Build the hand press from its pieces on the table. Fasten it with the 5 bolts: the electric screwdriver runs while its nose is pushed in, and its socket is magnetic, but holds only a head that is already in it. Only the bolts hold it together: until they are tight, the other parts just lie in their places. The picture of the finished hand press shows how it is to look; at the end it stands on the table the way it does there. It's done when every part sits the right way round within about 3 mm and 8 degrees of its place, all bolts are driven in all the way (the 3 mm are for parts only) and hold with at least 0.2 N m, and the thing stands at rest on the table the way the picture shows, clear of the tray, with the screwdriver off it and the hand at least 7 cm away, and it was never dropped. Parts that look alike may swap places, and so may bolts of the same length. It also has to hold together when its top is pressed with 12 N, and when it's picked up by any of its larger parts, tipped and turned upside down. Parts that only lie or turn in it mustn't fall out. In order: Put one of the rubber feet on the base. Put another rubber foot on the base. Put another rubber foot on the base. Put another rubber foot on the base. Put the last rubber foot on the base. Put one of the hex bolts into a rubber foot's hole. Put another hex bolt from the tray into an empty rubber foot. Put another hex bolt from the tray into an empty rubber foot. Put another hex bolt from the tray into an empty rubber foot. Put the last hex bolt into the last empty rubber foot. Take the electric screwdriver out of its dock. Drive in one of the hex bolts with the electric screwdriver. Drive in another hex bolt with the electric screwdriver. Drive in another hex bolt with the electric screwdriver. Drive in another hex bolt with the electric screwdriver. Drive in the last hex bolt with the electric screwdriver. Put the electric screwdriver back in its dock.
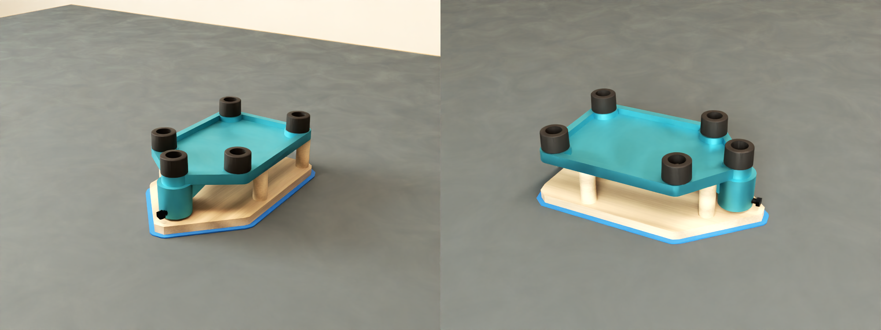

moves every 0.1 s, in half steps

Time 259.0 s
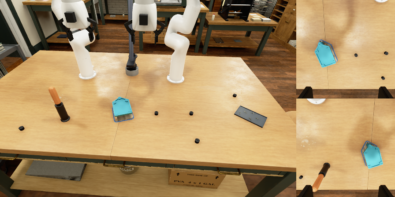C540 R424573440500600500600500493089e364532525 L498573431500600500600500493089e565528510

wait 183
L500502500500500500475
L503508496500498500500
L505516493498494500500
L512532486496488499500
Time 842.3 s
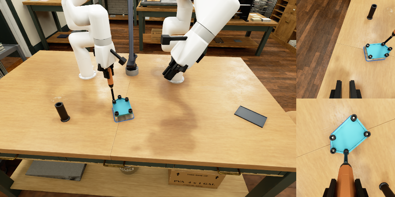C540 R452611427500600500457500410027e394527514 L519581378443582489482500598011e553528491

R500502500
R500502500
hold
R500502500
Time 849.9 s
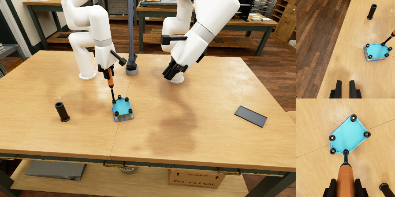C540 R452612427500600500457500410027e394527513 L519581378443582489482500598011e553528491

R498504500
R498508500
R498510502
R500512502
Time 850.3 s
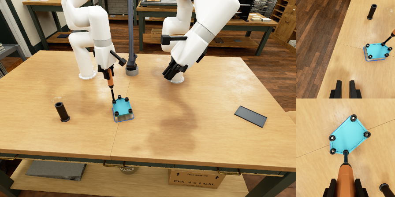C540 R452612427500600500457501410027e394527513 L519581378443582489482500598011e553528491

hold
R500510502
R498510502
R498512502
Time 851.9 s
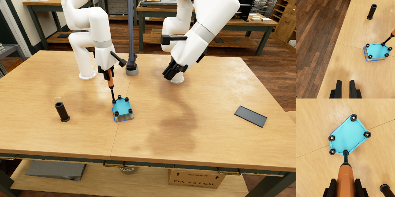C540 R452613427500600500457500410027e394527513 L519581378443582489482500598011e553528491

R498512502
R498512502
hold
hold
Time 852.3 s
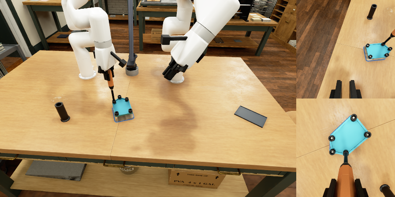C540 R452614427500600500457500410027e394527513 L519581378443582489482500598011e553528491

R498512502
hold
hold
R500512502
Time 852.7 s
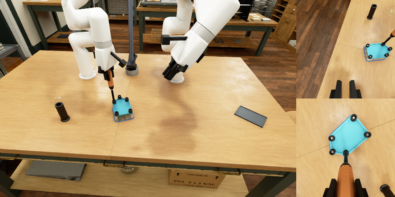C540 R452614427500600500457501410027e394527513 L519581378443582489482500598011e553528491

hold
hold
R498512502
hold
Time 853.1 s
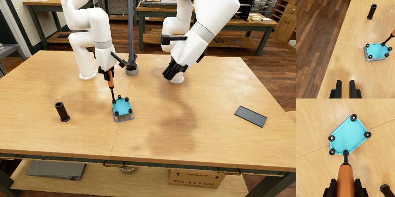C540 R452614427500600500457500410027e394527513 L519581378443582489482500598011e553528491

hold
R498512502
hold
hold
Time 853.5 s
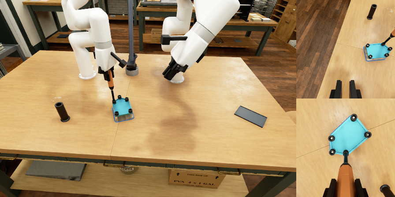C540 R452614426500600500457501410027e394527513 L519581378443582489482500598011e553528491

R498512502
hold
hold
hold
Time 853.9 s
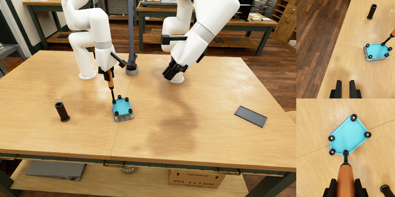C540 R452614426500600501457501410027e394527513 L519581378443582489482500598011e553528491

R497512504
hold
R498512502
hold
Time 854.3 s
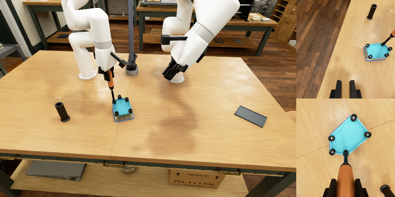C540 R452614427500600500457500410027e394527513 L519581378443582489482500598011e553528491

R498512502
hold
hold
R498512502
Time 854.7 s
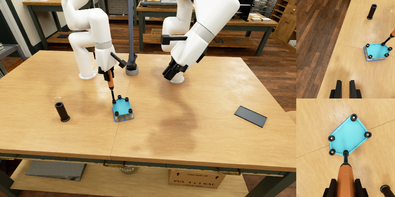C540 R452615427500600500457501410027e394527513 L519581378443582489482500598011e553528491

hold
hold
R498512502
hold
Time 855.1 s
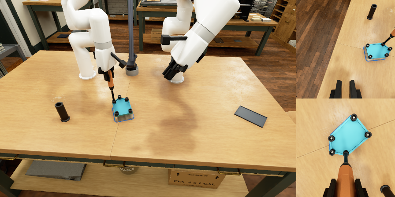C540 R452615426500600500457501410027e394527513 L519581378443582489482500598011e553528491

hold
R497512504
hold
hold
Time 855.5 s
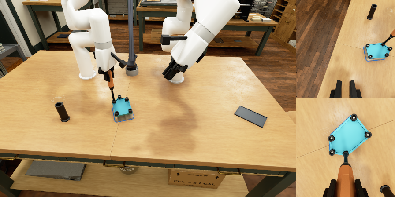C540 R452615427500600500457500410027e394527513 L519581378443582489482500598011e553528491

R498512502
hold
hold
hold
hold
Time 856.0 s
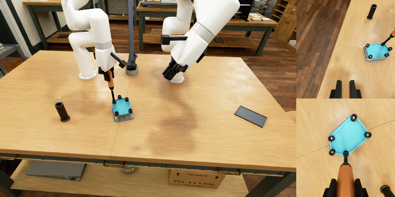C540 R452615427500600500457500410027e394527513 L519581378443582489482500598011e553528491

hold
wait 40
R498510502
R498504502
R498494502
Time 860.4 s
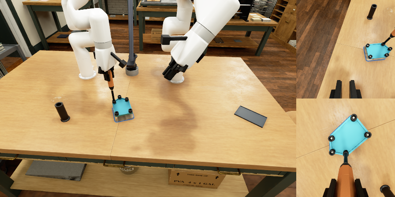C540 R452614427500600500457500410027e394527513 L519581378443582489482500598011e553528491

R496480501
R494464501
R488440496
R477432491
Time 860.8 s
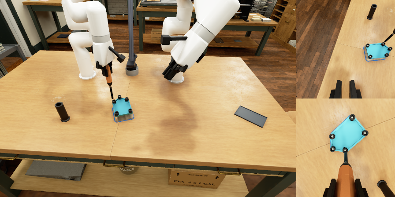C540 R451606426500600500457500410027e393527515 L519581378443582489482500598011e553528491

R462430486
R446428480
R433436476
R419448472
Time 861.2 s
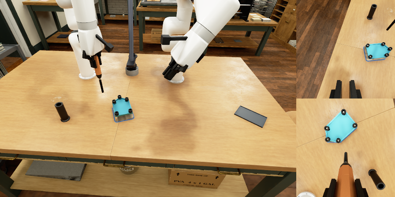C540 R439593422500600500457500410027e392527518 L519581378443582489482500598011e553528491

R413462471
R406468468
R408476466
R404486468
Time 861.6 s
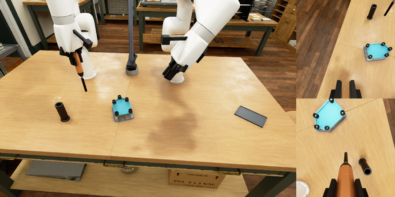C540 R419587416500600500457500410027e391527519 L519581378443582489482500598011e553528491

R406494468
R406500468
R406508468
R411516471
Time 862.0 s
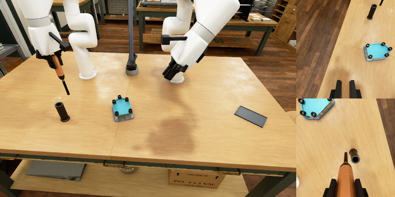C540 R400588409500600500457500410027e389527516 L519581378443582489482500598011e553528491

R425522475
R442526479
R460526486
R477520493
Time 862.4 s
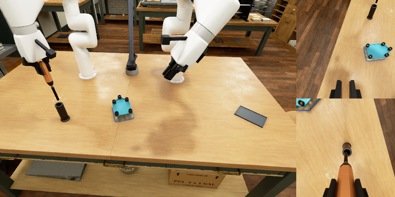C540 R389593405500600500457500410027e388527512 L519581378443582489482500598011e553528491

R490510497
R496504499
hold
R500498500
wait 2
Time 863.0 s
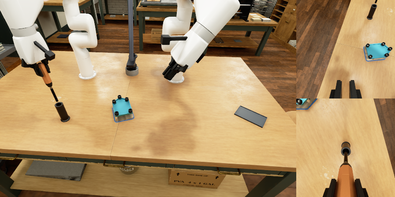C540 R388594405500600500457500410027e388527512 L519581378443582489482500598011e553528491

hold
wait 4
R500506500
R500518500
R500540500
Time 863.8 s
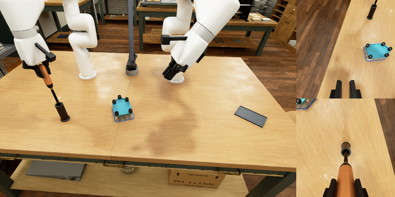C540 R388596405500600500457500410027e388527512 L519581378443582489482500598011e553528491

R500558500
R500574502
R500576502
R500572502
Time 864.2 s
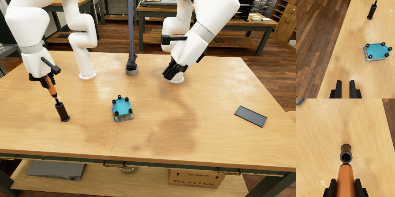C540 R388612405500600500457500410027e388527510 L519581378443582489482500598011e553528491

R500568502
R500556500
R500546500
R500530498
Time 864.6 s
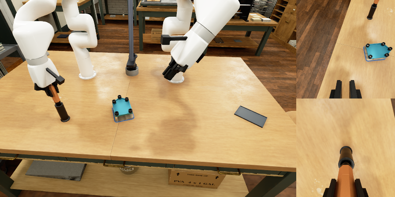C540 R388623405500600500457500410027e388528507 L519581378443582489482500598011e553528491

R500518500
R500508500
hold
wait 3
R498502502502500500525
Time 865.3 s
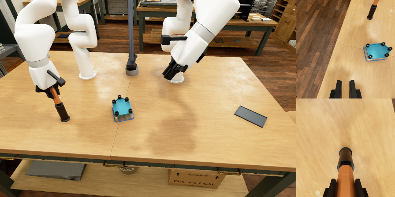C540 R388625405500600499457500410027e388528506 L519581378443582489482500598011e553528491

hold
hold
hold
R502500500
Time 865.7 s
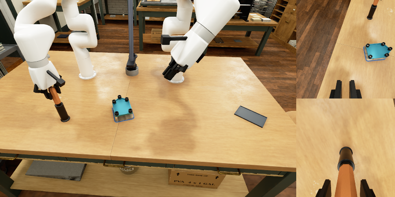C540 R388625405500600500457500410049e388528505 L519581378443582489482500598011e553528491

hold
hold
hold
R500498500
R500492500
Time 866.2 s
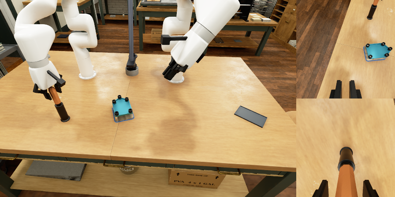C540 R388625405500600500457500410052e388528505 L519581378443582489482500598011e553528491

R500482500
R500468498
R500456498
R500442498
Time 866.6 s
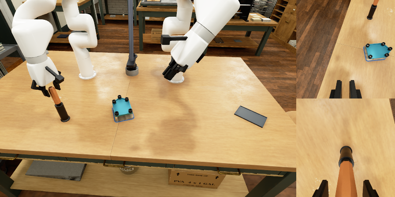C540 R388619405500600500457500410052e388528507 L519581378443582489482500598011e553528491

R500436500
R500430500
R500434500
R500442500
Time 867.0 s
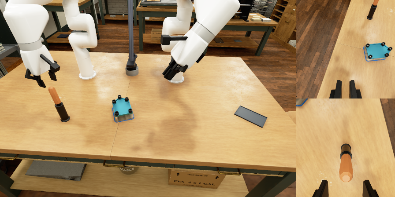C540 R388606405500600500457500410052e388527511 L519581378443582489482500598011e553528491

R500448500
R500462500
R500476500
hold
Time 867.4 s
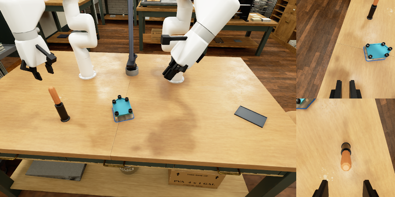C540 R388597405500600500457500410052e388527512 L519581378443582489482500598011e553528491

hold
hold
hold
hold
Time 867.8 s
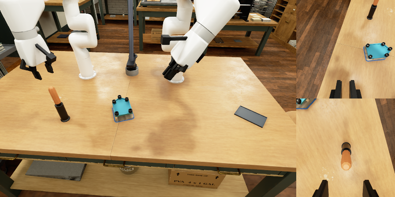C540 R388597405500600500457500410052e388527511 L519581378443582489482500598011e553528491

hold
hold
hold
hold
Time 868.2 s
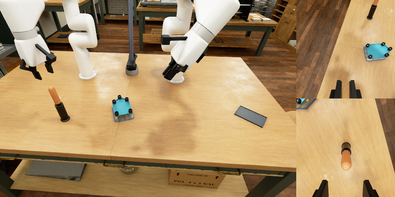C540 R388597405500600500457500410052e388527511 L519581378443582489482500598011e553528491

done
